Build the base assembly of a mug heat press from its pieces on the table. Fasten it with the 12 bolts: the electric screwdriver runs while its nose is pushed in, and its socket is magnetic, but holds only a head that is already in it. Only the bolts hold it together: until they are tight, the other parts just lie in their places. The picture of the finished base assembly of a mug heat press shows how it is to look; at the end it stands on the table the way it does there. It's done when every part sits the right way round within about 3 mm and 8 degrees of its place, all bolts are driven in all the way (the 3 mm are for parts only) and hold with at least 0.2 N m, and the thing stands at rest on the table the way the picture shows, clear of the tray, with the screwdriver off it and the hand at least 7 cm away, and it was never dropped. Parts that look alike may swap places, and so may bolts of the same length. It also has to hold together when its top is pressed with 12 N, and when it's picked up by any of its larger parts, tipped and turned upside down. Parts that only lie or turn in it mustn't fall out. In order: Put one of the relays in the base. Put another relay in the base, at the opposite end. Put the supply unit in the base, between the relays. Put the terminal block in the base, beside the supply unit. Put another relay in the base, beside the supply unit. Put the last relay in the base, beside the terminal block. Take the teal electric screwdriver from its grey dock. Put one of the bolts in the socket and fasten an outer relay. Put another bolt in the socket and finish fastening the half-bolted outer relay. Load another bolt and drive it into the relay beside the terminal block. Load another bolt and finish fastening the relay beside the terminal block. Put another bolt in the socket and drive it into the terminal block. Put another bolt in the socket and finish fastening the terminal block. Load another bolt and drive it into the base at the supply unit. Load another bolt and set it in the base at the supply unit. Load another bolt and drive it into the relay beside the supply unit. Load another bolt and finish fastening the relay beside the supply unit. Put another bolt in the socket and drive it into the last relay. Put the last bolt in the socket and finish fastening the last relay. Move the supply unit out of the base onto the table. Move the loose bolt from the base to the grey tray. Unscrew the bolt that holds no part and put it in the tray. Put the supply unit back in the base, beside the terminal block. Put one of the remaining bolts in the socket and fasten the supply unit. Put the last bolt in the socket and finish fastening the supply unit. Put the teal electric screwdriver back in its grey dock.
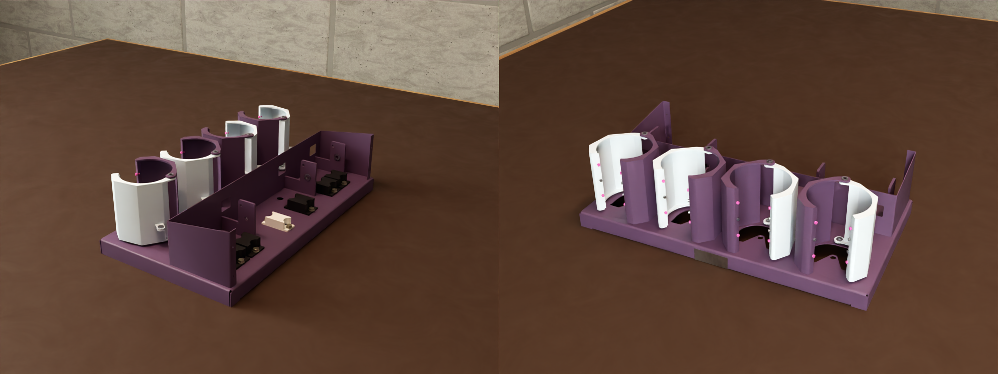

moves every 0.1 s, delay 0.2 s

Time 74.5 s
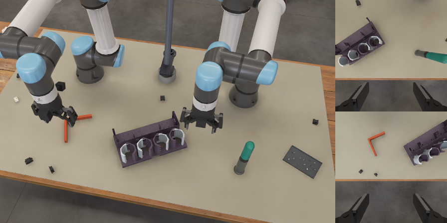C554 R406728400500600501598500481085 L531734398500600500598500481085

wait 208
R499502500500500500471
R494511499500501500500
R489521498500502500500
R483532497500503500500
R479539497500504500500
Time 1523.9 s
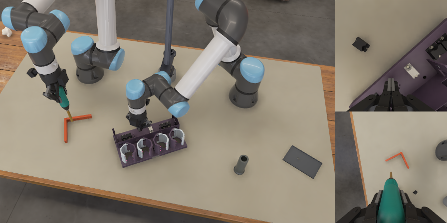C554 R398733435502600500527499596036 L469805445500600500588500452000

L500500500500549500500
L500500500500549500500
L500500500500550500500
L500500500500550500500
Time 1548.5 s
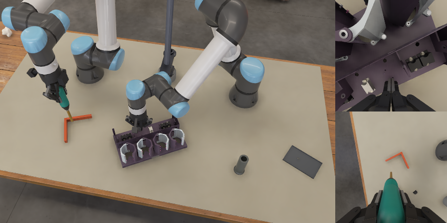C554 R398733435502600500527499596036 L469805445500600500400500503000

L500503500500449500500
L500503500500449500500
L500503500500449499500
L500503500500449499500
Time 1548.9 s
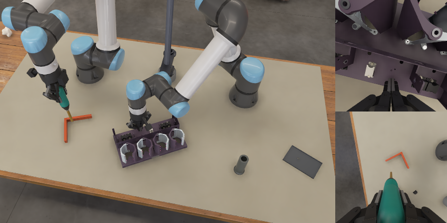C554 R398733435502600500527499596036 L469805445499600500425499434000

L501503500500449500500
L501503500500449500500
L501503500500450500500
L501504500500449500500
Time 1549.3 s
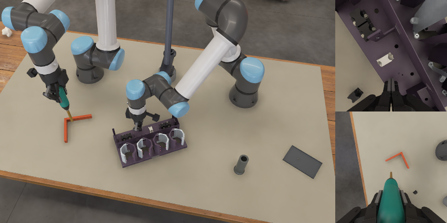C554 R398733435502600500527499596036 L469805445499600500491500400000

L501503500500449500500
L501503500501449499500
L501503500501450499500
L501503500500449500500
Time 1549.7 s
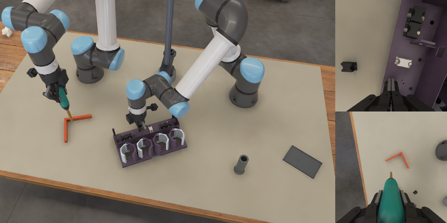C554 R398733435502600500527499596036 L469805445499600499562500422000

L501503500500450500500
L501504500500449500500
L501504500500449499500
L501504500500449499500
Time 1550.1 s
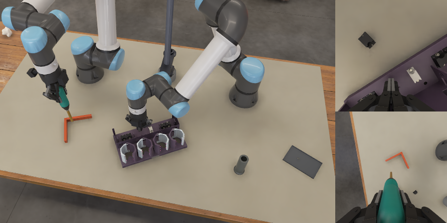C554 R398733435502600500527499596036 L469805445499600500599501485000

L501504500500449500500
L501503500500449500500
L501503501500449500500
L501503501500449500500
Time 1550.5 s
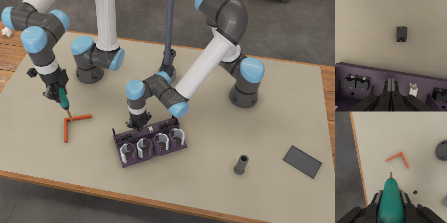C554 R398733435502600500527499596036 L469805445499600499582501557000

L500503501500449500500
L500503501501450500500
L500503501501454500500
L500503500500460500500
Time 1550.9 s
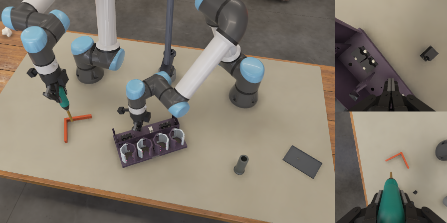C554 R398733435502600500527499596036 L469805445500600499521501598000

L500503500500472500500
L500503501500482500500
L500503500500491500500
hold
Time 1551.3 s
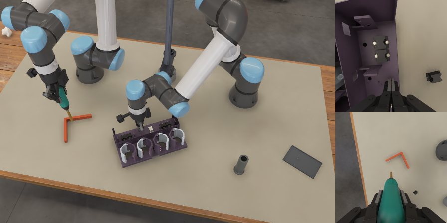C554 R398733435502600500527499596036 L469805445500600500470500596000

hold
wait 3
L500502501
L500500501500500500500
L500499501
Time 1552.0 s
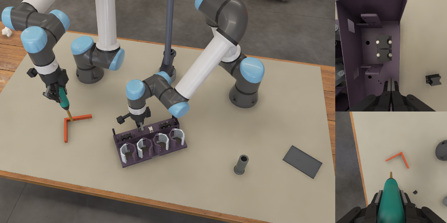C554 R398733435502600500527499596036 L469805445500600500466500594000

L500497500
hold
L500500500
hold
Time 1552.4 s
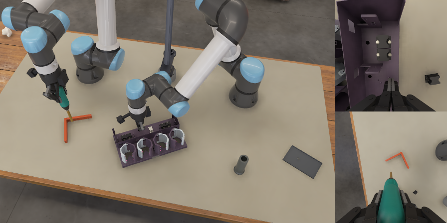C554 R398733435502600500527499596036 L469804445500600500466500594000

hold
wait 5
L500499500500505500500
L500498500500513500500
L500499500500524500500
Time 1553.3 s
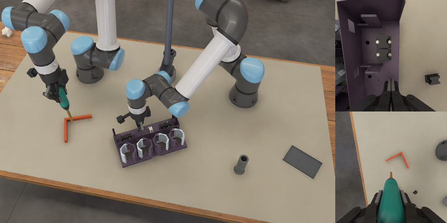C554 R398733435502600500527499596036 L469805445500600500466500594000

L500500500500534500500
L500500500500542500500
L500500499500547500500
L500500499500549500500
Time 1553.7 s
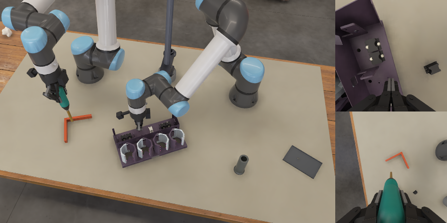C554 R398733435502600500527499596036 L469804445500600500500500600000

L500500500500549500500
L500500500500550500500
L500500500500549500500
L500500500500549500500
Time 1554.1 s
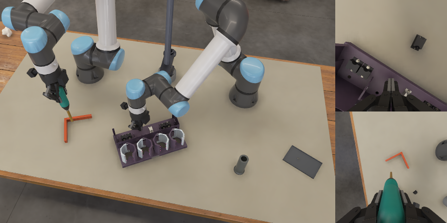C554 R398733435502600500527499596036 L469804445500600500567501575000

L500500500500550500500
L500500500500550500500
L500500500500550500500
L500500500500550500500
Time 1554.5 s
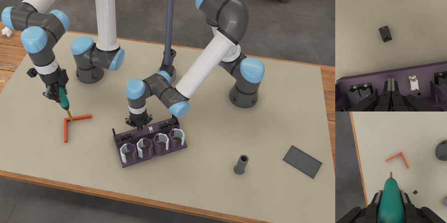C554 R398733435502600500527499596036 L469804445499600500600501509000

L500500500500549500500
L500501500500550500500
L500501500500549500500
L500500500500550500500
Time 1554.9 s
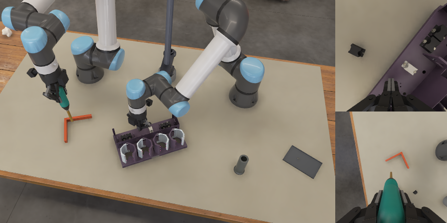C554 R398733435502600500527499596036 L469804445499600500579500438000

L500499500500550500500
L500500500500549500500
L500500500500550500500
L500500500500550500500
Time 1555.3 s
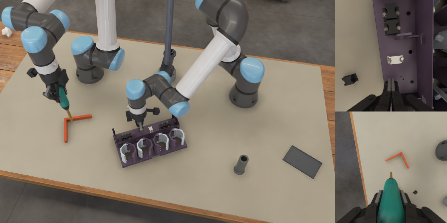C554 R398733435502600500527499596036 L469804445499600500515500401000

L500500500499549500500
L500500500499550500500
L500500500500550500500
L500500500500549500500
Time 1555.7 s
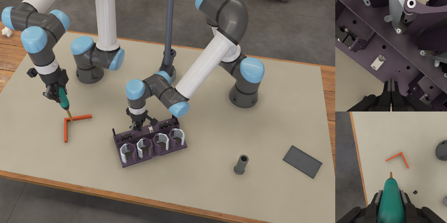C554 R398733435502600500527499596036 L469804445500600500443500418000

L500500500500549500500
L500500500500550500500
L500500500500549500500
L500500500500546500500
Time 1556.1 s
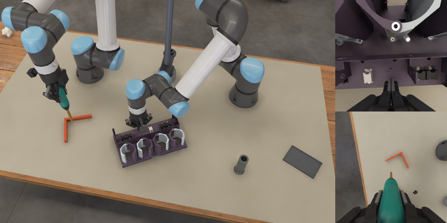C554 R398733435502600500527499596036 L469804445500600500402500479000

L500500500500542500500
L500500500500532500500
L500500500500521500500
L500501500500511500500
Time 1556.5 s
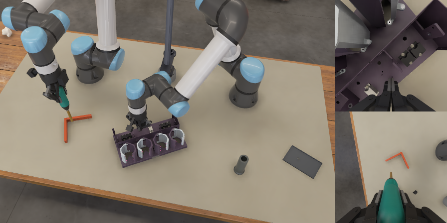C554 R398733435502600500527499596036 L469804445500600500412500547000

L500502500500504500500
L500502500
L500502500
L500503500
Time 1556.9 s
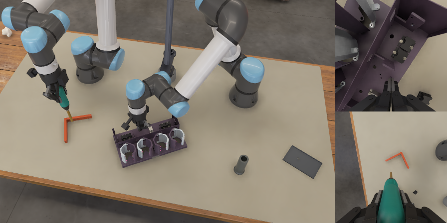C554 R398733435502600500527499596036 L469805445500600500423500564000

hold
L500504500500495500500
L500504500500488500500
L500504500500476500500
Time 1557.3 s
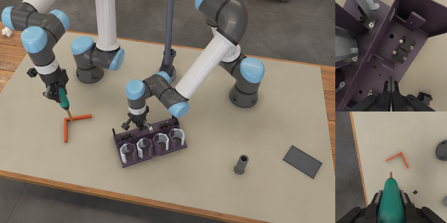C554 R398733435502600500527499596036 L469805445500600500423500564000

L500504500500465500500
L500504500500457500500
L500504500500452500500
L500504500500450500500
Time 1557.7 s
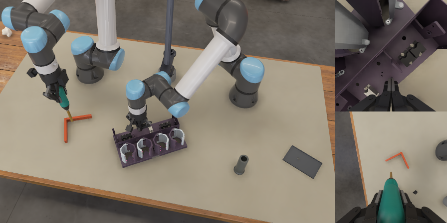C554 R398733435502600500527499596036 L469805445500600500406500535000

L500504500500450500500
L500504500500449500500
L500504500500449500500
L500504500500450500500
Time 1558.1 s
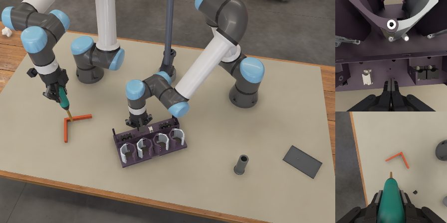C554 R398733435502600500527499596036 L469805445500600500407500464000

L500504500500449500500
L500504500500449500500
L500504500500449500500
L500504500500449500500
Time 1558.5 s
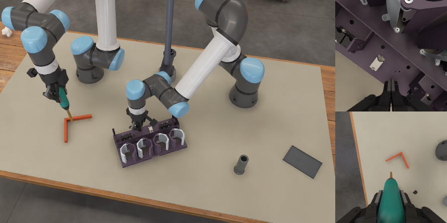C554 R398733435502600500527499596036 L469805445500600500457500410000

L500504499500450500500
L500504500500450500500
L501504500500449500500
L501504500500449500500
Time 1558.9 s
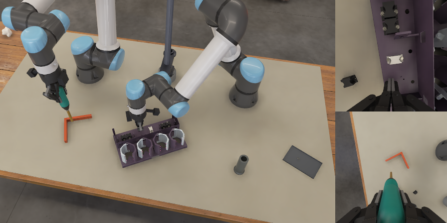C554 R398733435502600500527499596036 L469805445500600500531500405000

L501504500500450500500
L500504500500449500500
L500504500500450500500
L501504500501449500500
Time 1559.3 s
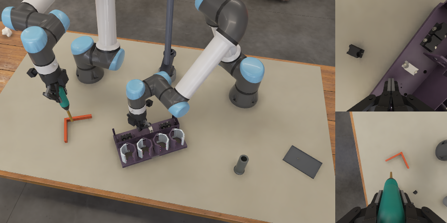C554 R398733435502600500527499596036 L469805445499600499588500452000

L501504500500449500500
L501504500500449500500
L501504500500449500500
L501504500500449500500
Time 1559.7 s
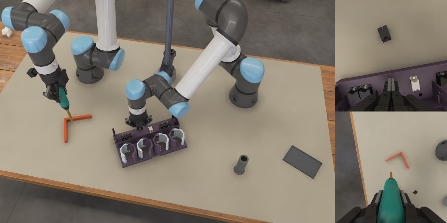C554 R398733435502600500527499596036 L469805445499600500597501525000

L500504500500449500500
L500504500500450500500
L500504500500450500500
L500504500500452500500
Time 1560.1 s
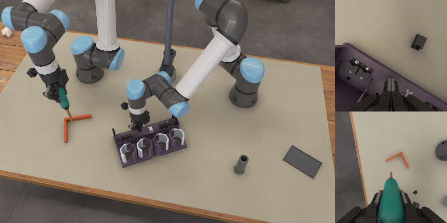C554 R398733435502600500527499596036 L469805445499600499553501585000

L500504500500457500500
L500504500500466500500
L500504500500478500500
L500504500500488500500
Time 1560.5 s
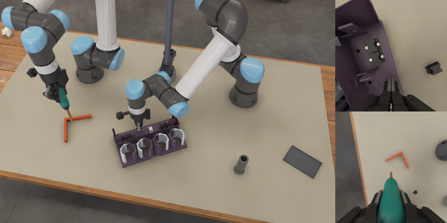C554 R398733435502600500527499596036 L469805445500600499486501599000

hold
hold
hold
hold
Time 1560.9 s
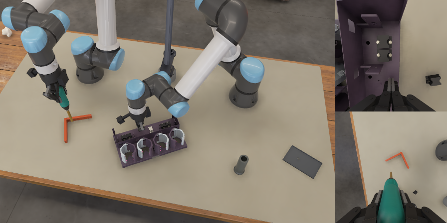C554 R398733435502600500527499596036 L469805445500600499466501594000

hold
L500503500
L500501500
L500500500
L500498500
L500497500
hold
L500499500
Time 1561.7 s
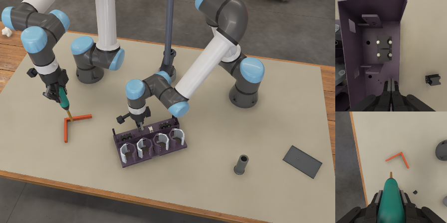C554 R398733435502600500527499596036 L469804445500600499465501594000

L500500500
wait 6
L500500500500502500500
L500500500500508500500
L500500500500518500500
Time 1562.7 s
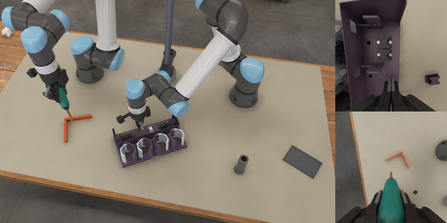C554 R398733435502600500527499596036 L469804445500600499465501594000

L500500500500529500500
L500500500500538500500
L500500500501546500500
L500500500501548500500
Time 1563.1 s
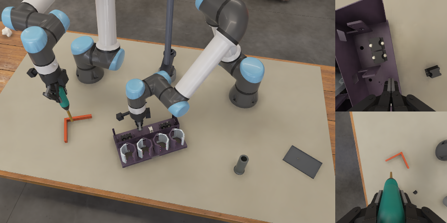C554 R398733435502600500527499596036 L469804445500600499491501600000

L500500500500550500500
L500500500500550500500
L500500500500550500500
L500500500500550500500
